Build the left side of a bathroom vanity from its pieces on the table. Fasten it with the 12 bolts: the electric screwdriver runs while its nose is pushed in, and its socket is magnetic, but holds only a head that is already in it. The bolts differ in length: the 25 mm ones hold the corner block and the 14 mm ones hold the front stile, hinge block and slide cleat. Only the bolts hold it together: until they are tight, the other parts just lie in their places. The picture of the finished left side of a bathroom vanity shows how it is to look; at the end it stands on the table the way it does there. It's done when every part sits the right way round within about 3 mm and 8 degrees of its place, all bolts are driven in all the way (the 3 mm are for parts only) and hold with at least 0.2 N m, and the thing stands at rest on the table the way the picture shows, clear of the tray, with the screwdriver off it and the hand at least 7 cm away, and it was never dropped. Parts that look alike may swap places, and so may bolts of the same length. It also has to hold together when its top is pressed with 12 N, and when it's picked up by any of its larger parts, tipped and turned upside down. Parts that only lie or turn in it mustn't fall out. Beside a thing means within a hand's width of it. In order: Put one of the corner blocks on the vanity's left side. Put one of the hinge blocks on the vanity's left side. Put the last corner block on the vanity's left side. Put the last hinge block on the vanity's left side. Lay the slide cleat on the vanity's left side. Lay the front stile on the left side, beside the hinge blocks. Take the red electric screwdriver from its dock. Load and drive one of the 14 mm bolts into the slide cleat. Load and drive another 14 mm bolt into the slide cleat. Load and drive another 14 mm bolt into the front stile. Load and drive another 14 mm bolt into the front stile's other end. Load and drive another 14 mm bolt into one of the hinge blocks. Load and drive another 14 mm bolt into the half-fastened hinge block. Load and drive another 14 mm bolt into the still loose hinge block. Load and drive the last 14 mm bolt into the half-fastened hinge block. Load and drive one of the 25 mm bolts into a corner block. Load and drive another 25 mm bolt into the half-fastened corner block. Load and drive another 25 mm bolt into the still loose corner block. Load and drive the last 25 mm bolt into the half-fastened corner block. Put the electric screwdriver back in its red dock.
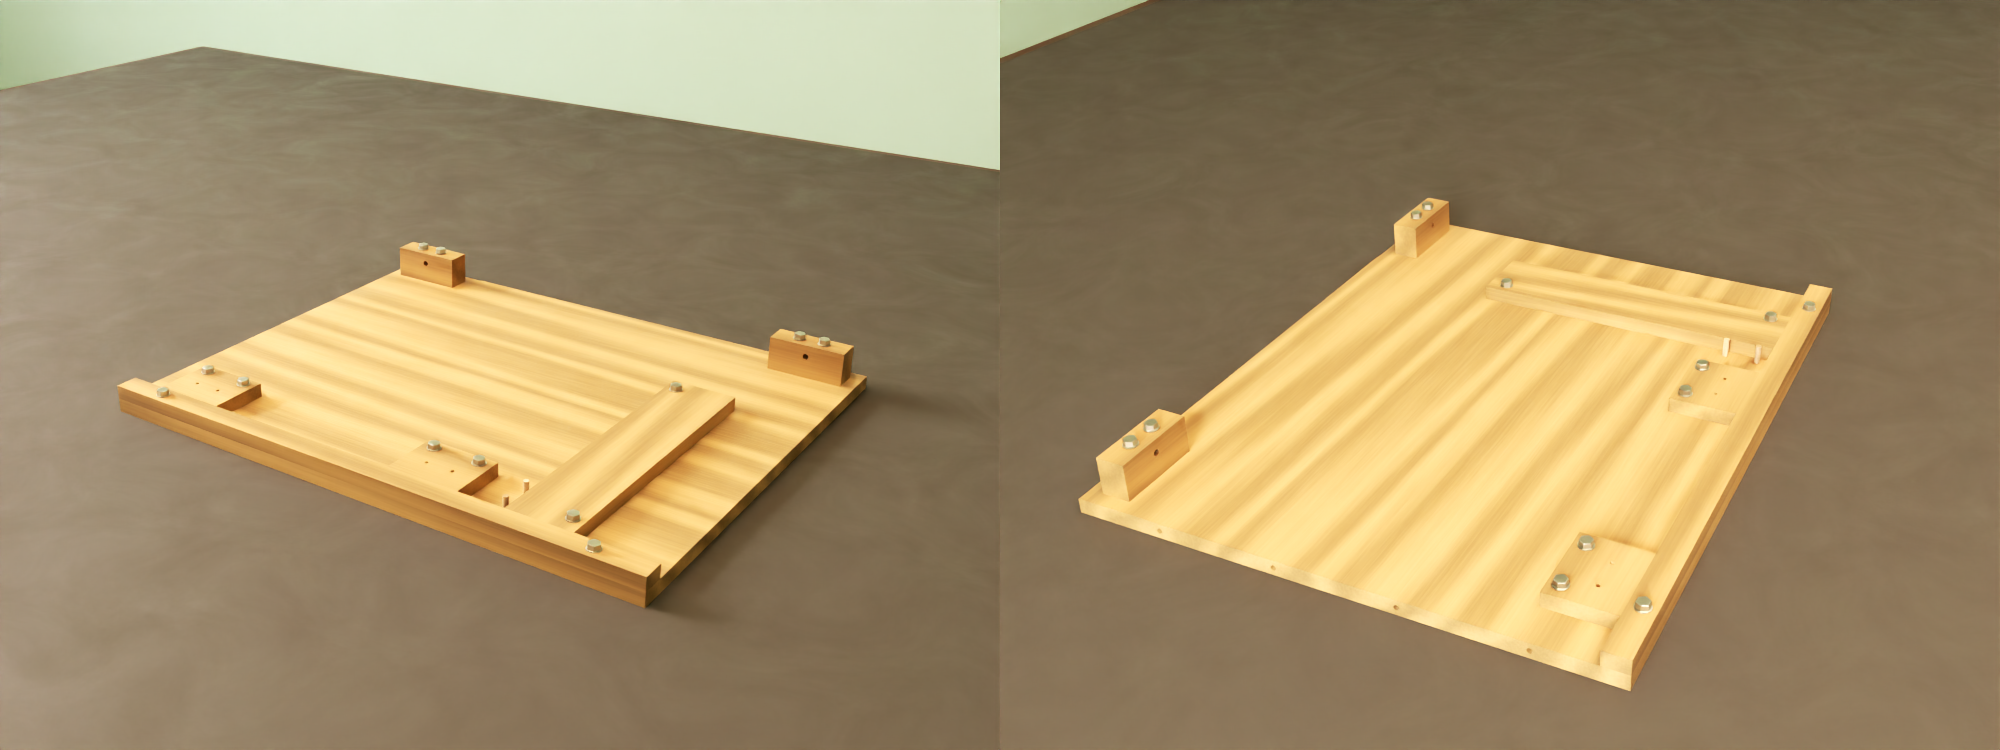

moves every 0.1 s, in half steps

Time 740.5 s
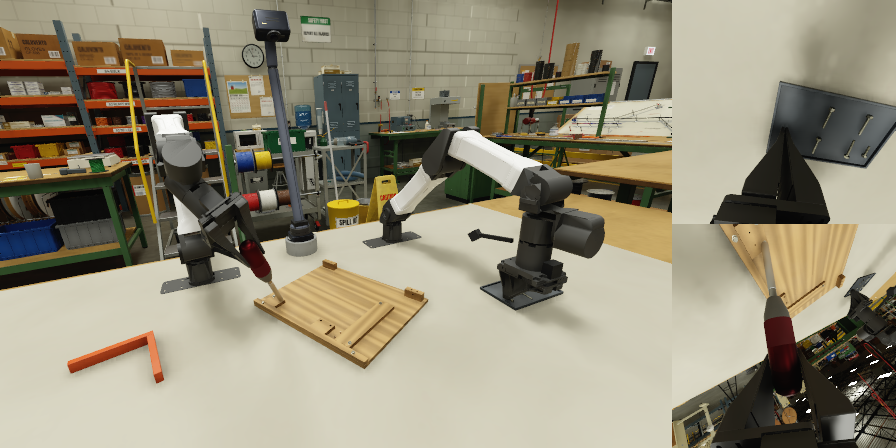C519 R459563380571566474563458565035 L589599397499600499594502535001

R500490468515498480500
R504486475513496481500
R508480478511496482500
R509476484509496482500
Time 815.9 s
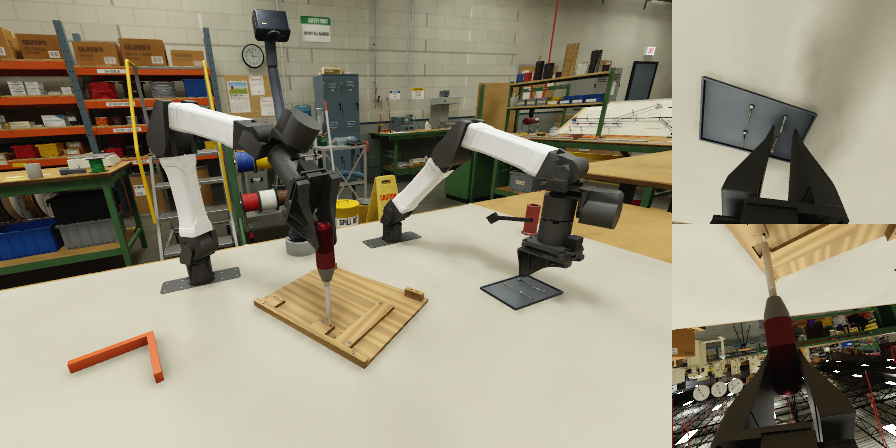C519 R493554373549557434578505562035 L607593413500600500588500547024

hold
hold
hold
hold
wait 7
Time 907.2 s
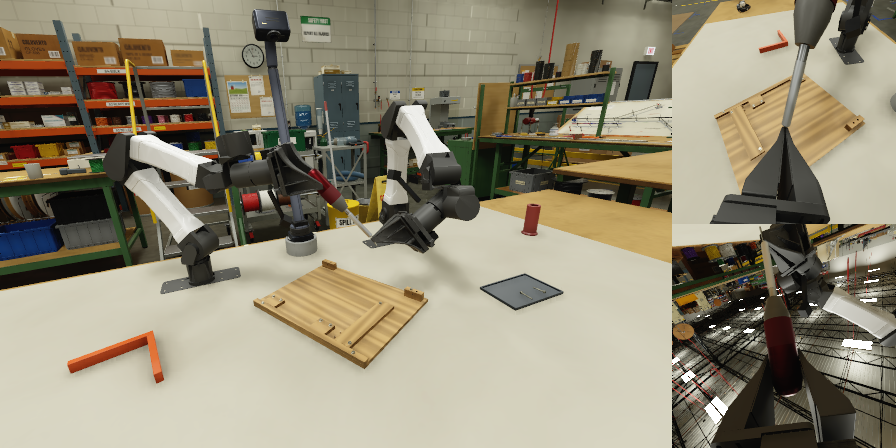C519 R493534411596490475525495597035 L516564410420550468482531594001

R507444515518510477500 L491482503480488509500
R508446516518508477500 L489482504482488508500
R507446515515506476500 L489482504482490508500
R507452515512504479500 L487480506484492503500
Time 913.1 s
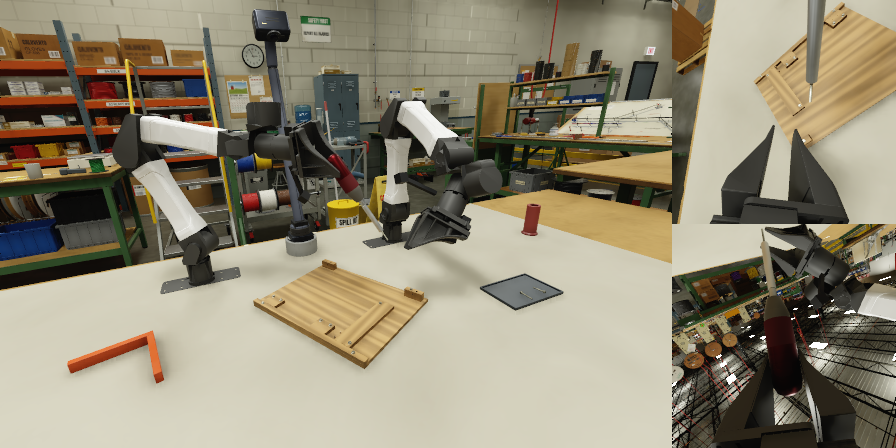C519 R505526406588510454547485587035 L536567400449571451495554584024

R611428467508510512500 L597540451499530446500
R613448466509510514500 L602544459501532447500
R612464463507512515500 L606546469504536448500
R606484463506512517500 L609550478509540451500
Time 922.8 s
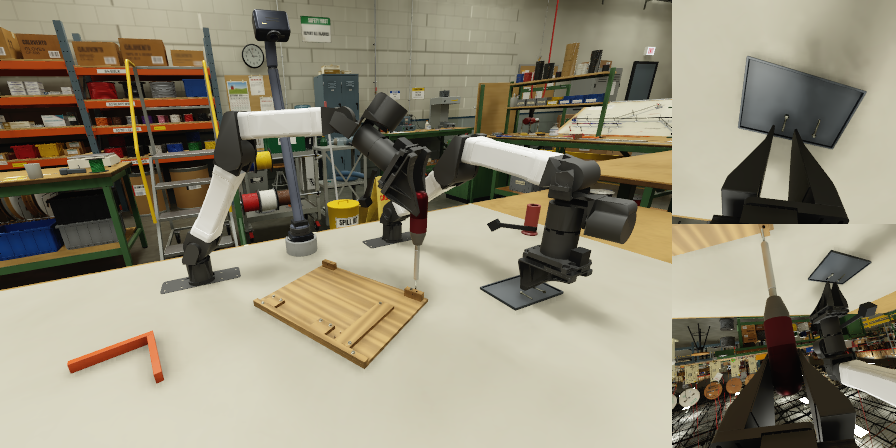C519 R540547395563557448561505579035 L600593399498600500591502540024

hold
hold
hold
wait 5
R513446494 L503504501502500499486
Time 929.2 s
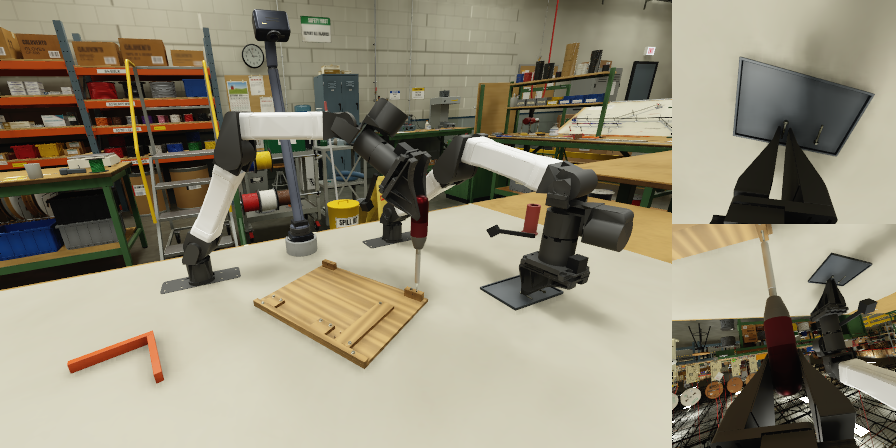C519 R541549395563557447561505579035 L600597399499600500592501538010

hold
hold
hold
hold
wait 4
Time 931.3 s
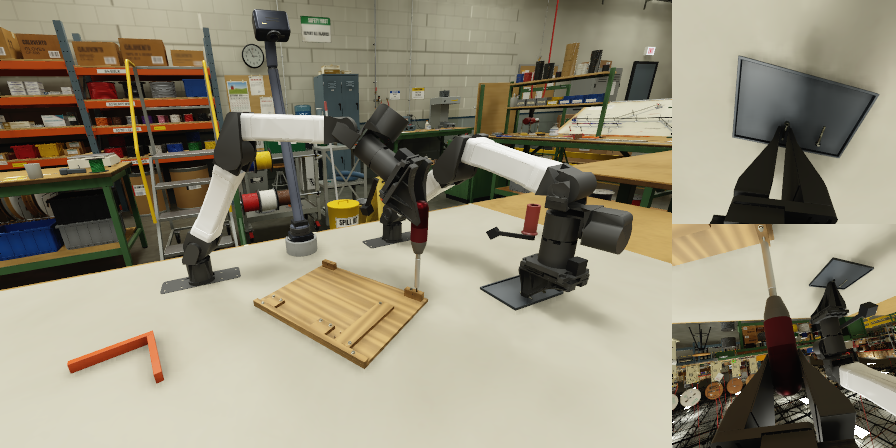C519 R541552395563557447562505579035 L600598399499600500593501538010

R514454491 L500502500
R514456491 L500500500499502498490
R512460492497502484500
R512464492497502486500
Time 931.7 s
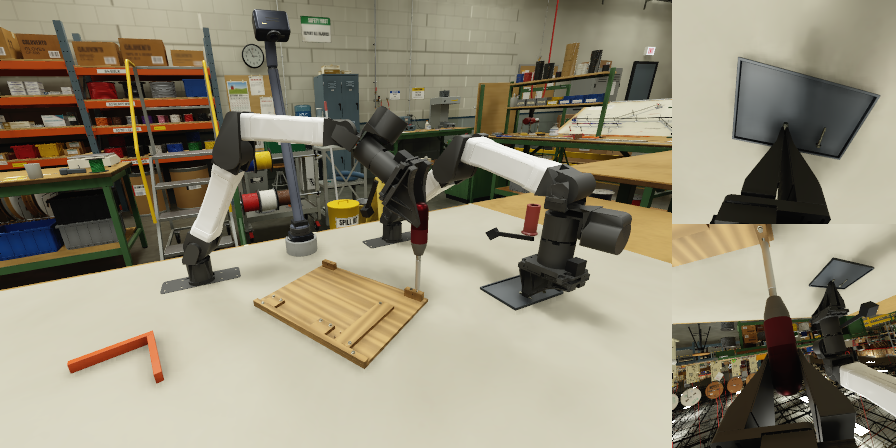C519 R541553395564556447562504579035 L600598399499600499593501538002

R509470495498502488500
R507478496499500492500
R503494495501500496500
R498510501501500502500
R491528503503500509500
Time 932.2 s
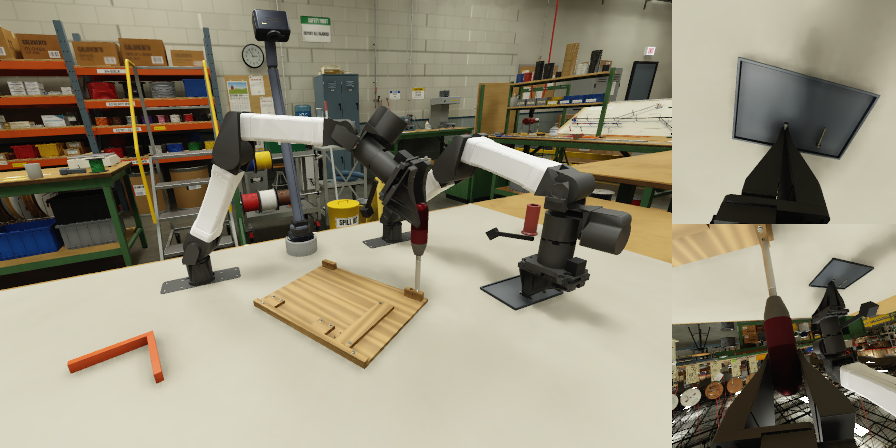C519 R541553396563557448561505579035 L600598399499600499593501538001

R480550503506500517500
R473570509508498523500
R462592513509498533500
R451610518511498540500
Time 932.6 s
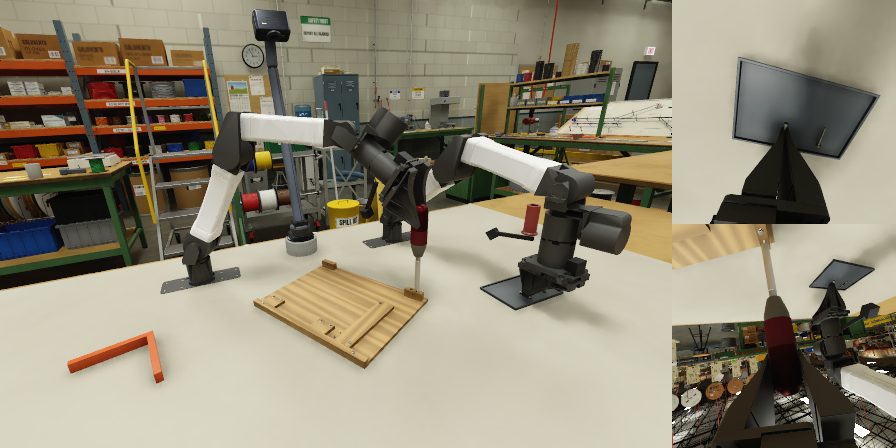C519 R541555396563557448561505579035 L600598399499600499593501538001

R442622515513498546500
R440628516514498548500
R440632522
hold
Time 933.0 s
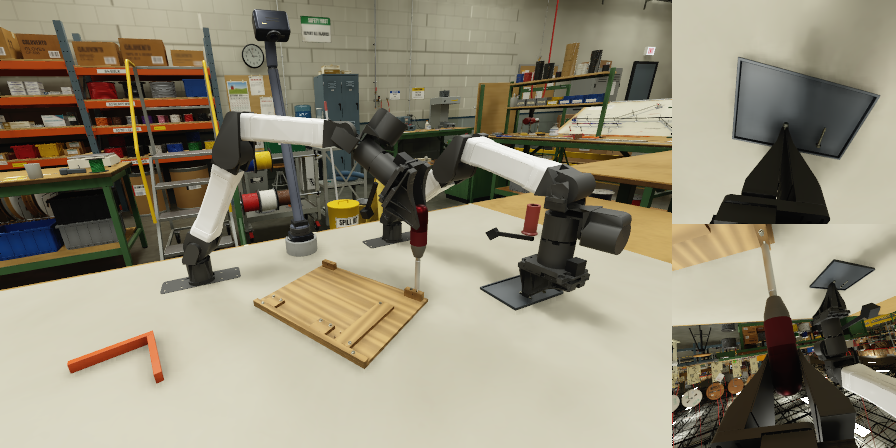C519 R541555396563557448561504579035 L600598399499600499593501538001

R438632516515496550500
hold
hold
R440632522
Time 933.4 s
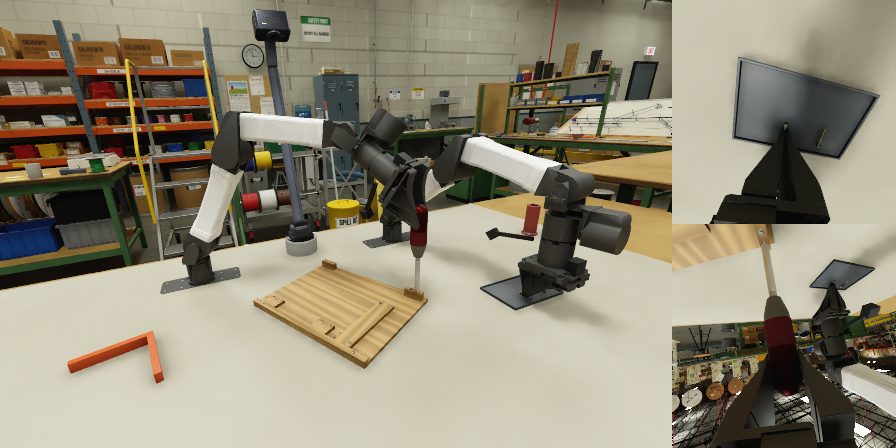C519 R540555396563557448561504579035 L600598399499600499593501538001

hold
R439634518
R439634520515496552500
R440634522
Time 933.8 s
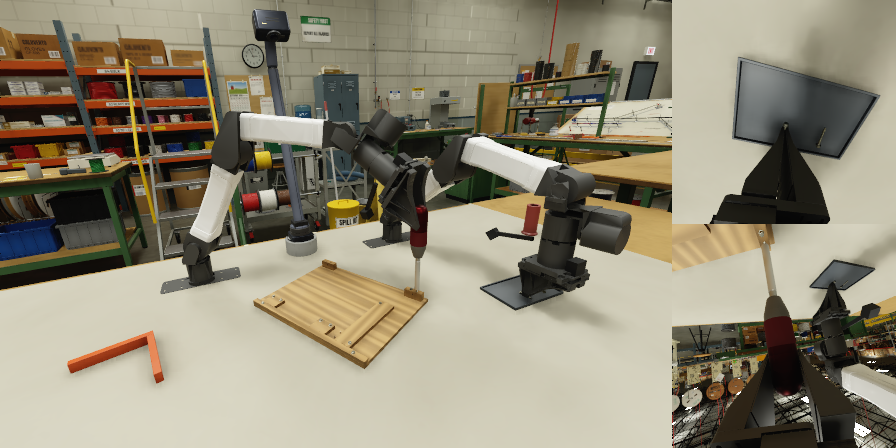C519 R540555396563558448561504579035 L600598399499600499593501538001

R437636521
hold
R436638517
hold
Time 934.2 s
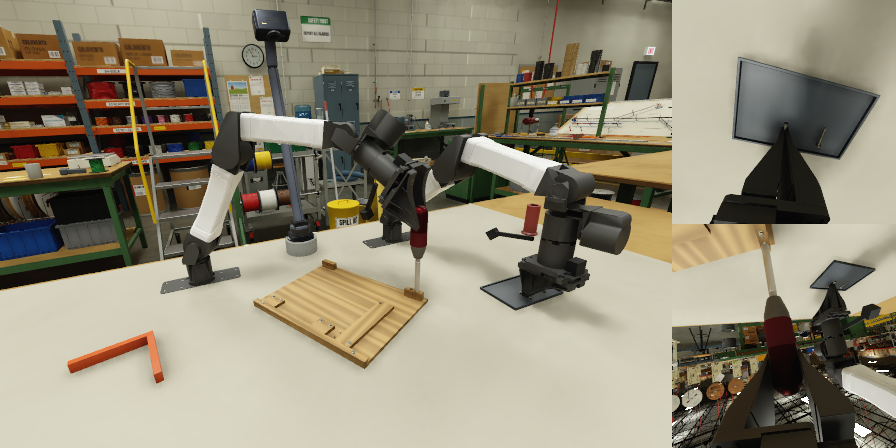C519 R540555395563558448561504579035 L600598399499600499593501538001

R436638523516496554500
hold
R435640520
hold
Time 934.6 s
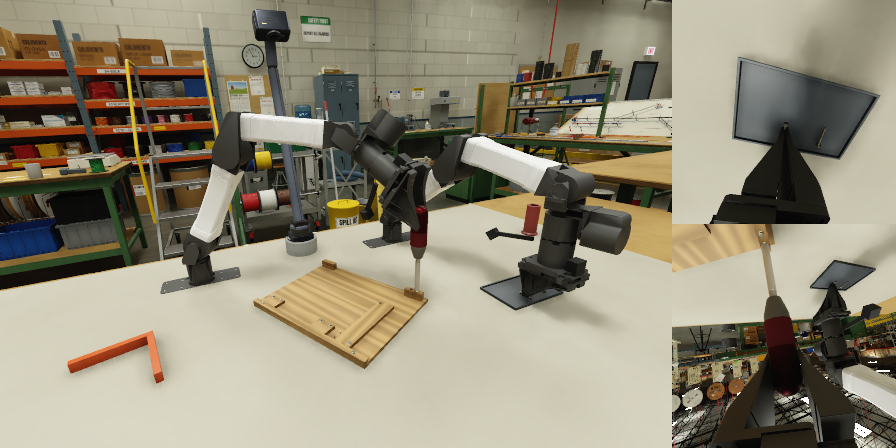C519 R541556396563558448561504579035 L600598399499600499593501538001

R433644520
R432644523515496556500
R432646525
R429646520
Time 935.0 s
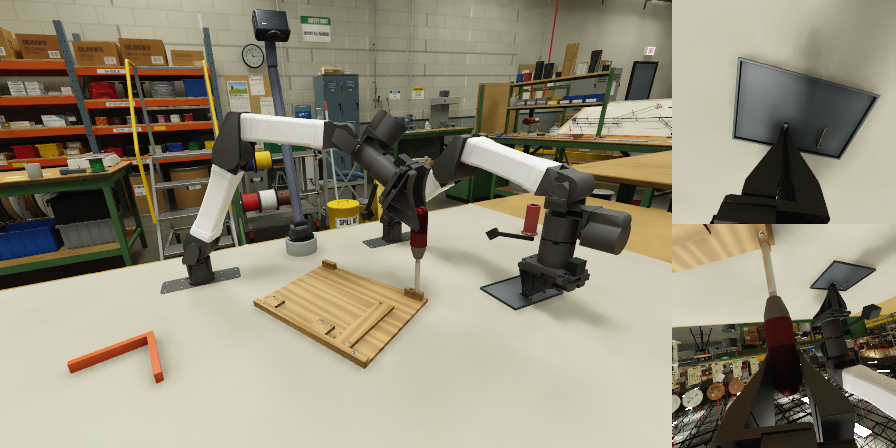C519 R540556396563558448561505579035 L600598399499600499593501538001

R429648520517496558500
R429650526
R429650526
R425652523
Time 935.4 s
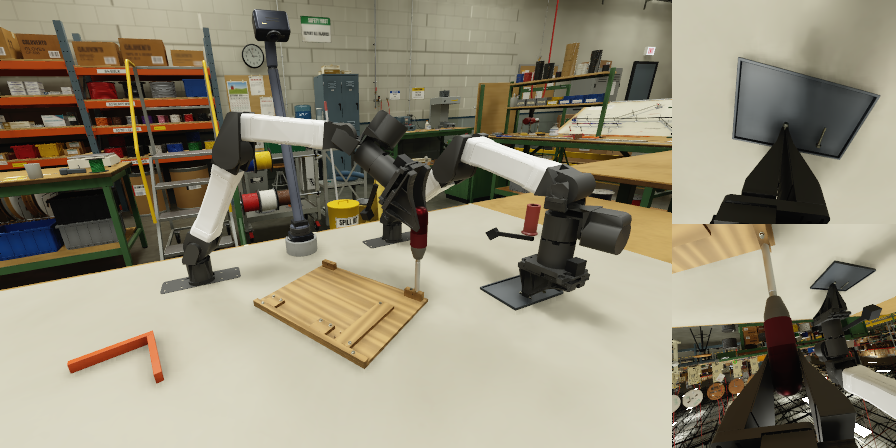C519 R540556396563558448561504579035 L600598399499600499593501538001

R426656525516494560500
R423658523
R421658522516496562500
R423660528
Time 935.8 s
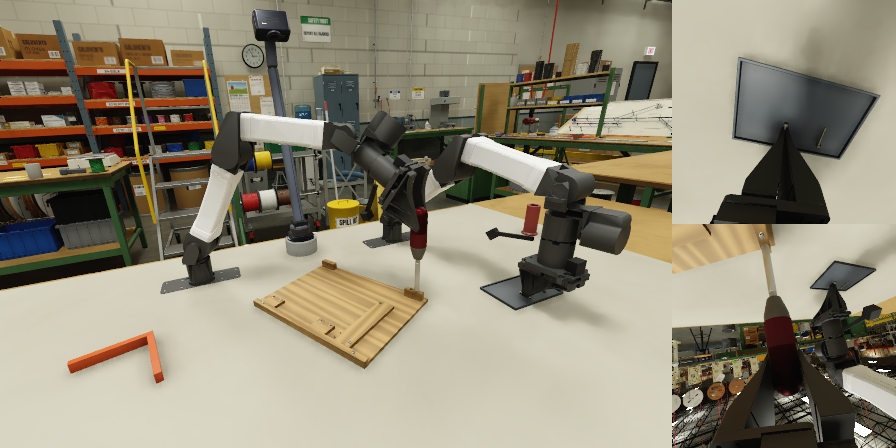C519 R540556396563558448561504579035 L600598399499600499593501538001

R422662524
R420662525517494564500
R418666525
R418666527518494566500
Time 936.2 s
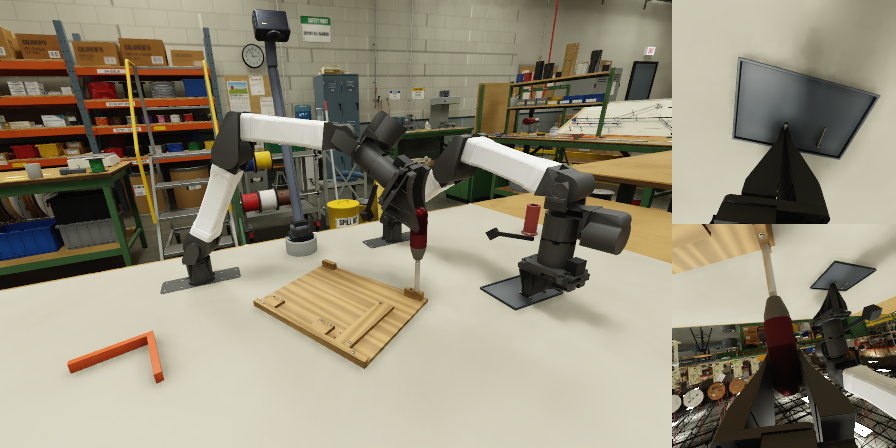C519 R540557396563558448562504579035 L600598399499600499593501538001

R416668526
hold
hold
hold
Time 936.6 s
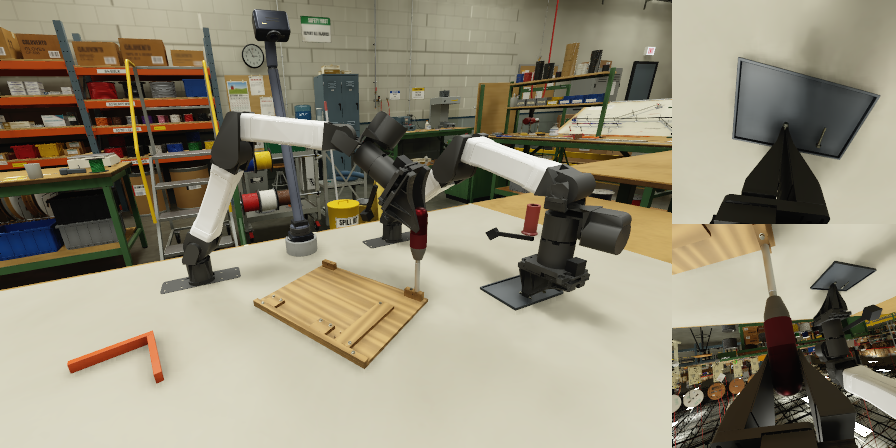C519 R540557396563558448562504579035 L600598399499600499593501538001

hold
hold
hold
hold
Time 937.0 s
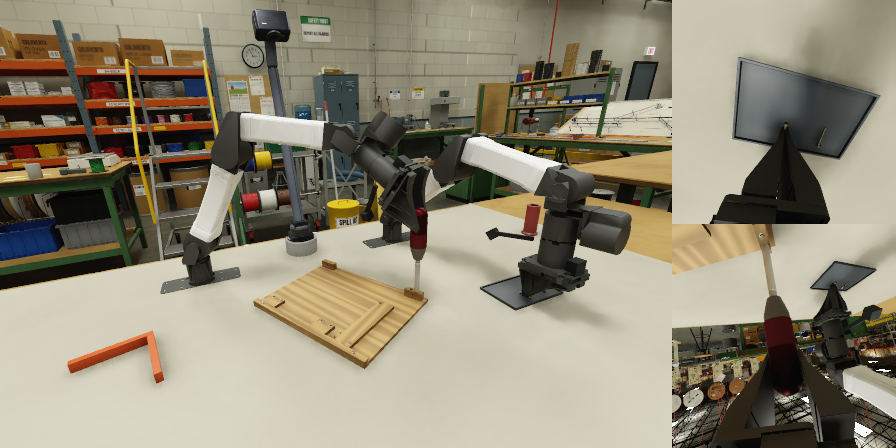C519 R540557396563558448562504579035 L600598399499600499593501538001

hold
hold
hold
hold
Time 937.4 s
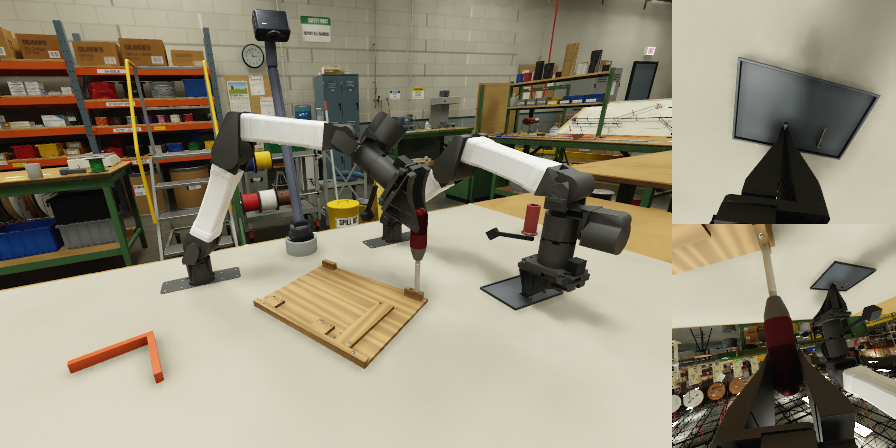C519 R540557396563558448561505579035 L600598399499600499593501538001

hold
hold
hold
hold
hold
hold
hold
hold
hold
hold
hold
R416664526
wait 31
R420658525519496563500
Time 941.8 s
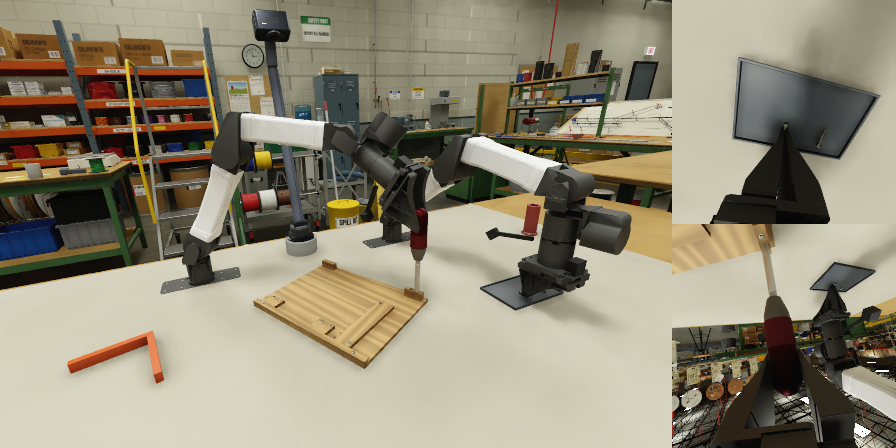C519 R540557396563558448561505579035 L600598399499600499593501537001

R444622516515496550500
R473576509509496533500
R487554504508498523500
R497530499504498513500
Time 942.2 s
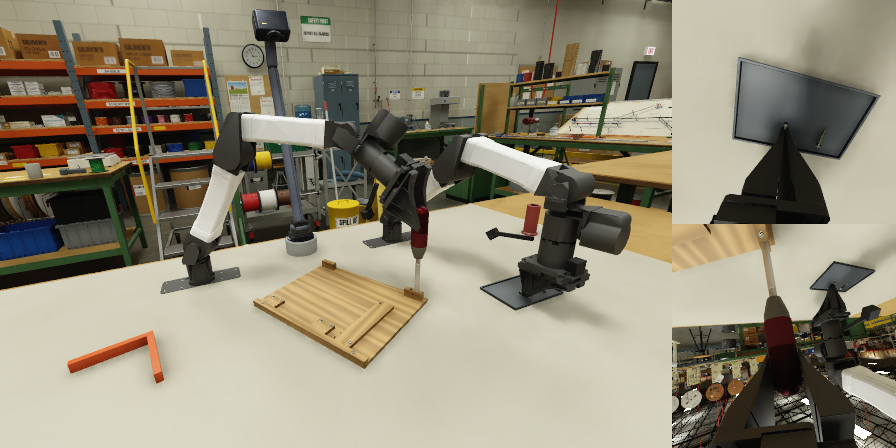C519 R541555395563558448562504579035 L600598399499600499593501537001

R501506497503498501500
R501484497499498492500
R497476497499500484500
R492472494501500477500
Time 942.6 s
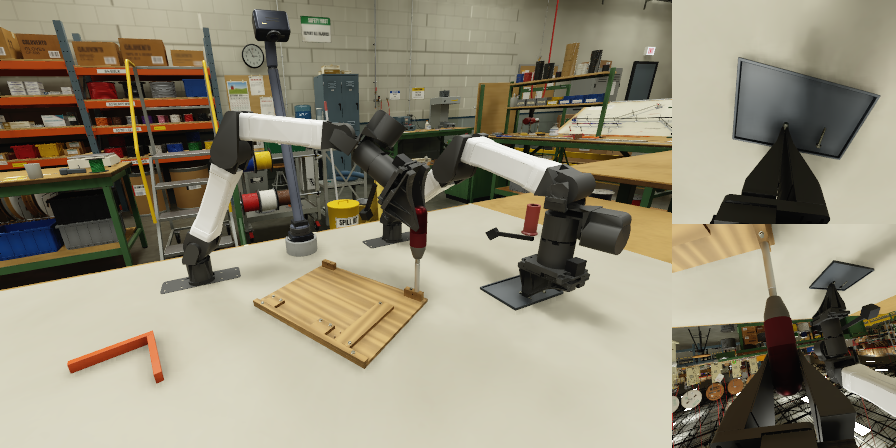C519 R540555395565556448562502579035 L600598399499600499593501537001

R483472493501500470500
R476472491501500464500
R470476491501500460500
R467478490503502457500
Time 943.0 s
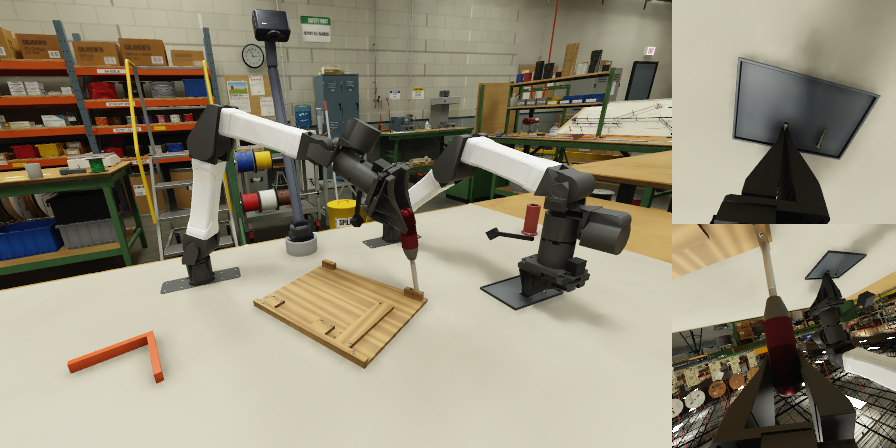C519 R535555394572547449560492579035 L600598399499600500593501538001

R465480491502502455500
R465482489502502455500
R465482489503502453500
R466478488503502453500
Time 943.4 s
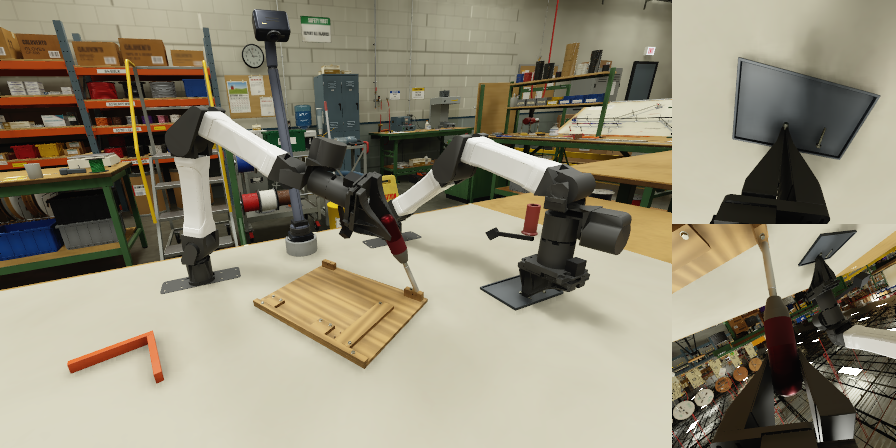C519 R526558393582529451557475578035 L600598399499600500593501538001

R472470491501502451500
R478460492499500452500
R485446494497500453500
R494430494494500451500
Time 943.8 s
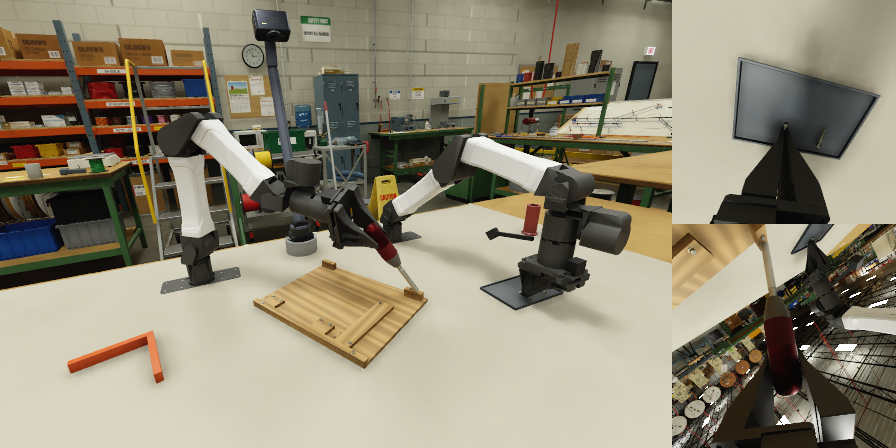C519 R520561392586516451551463578035 L600598399499600500593501538001

R498420494494500451500
R502412493494500449500
R504404492494500449500
R506400494493500448500
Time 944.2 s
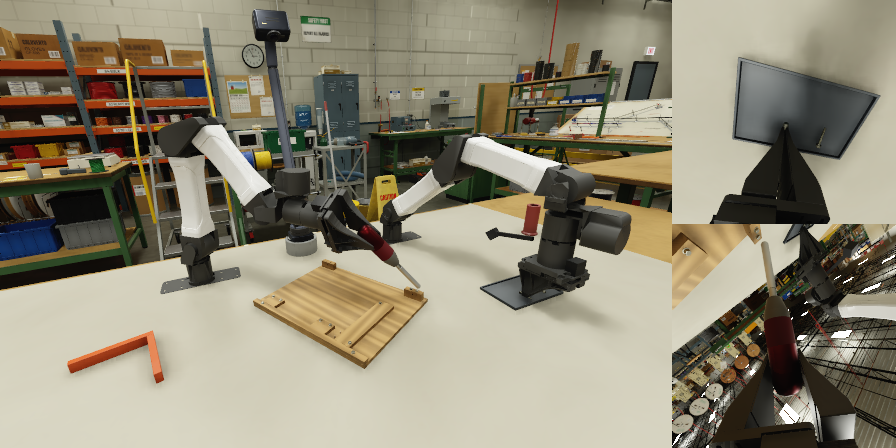C519 R518560392587505451547457577035 L600598399499600500593501538001

R505406496
hold
hold
hold
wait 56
